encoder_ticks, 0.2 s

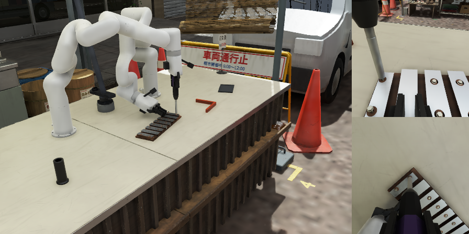R joints 37 27 21 87 -11 67 0, 414 152 201, 1 0 -100, 87 -50 1, 28. L joints 76 21 -6 148 -90 65 168, 359 91 41, 90 24 -37, 26 -97 0, 13. Camera 1492 -1143 757, -58 70 -41, 78 63 -3
2470,2355,2290,3041,1924,2812,2051,28,2913,2284,1979,3736,1029,2793,3964,13

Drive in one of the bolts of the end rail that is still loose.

2470,2355,2290,3039,1925,2814,2050,0,2908,2291,1978,3737,1020,2778,3970,13
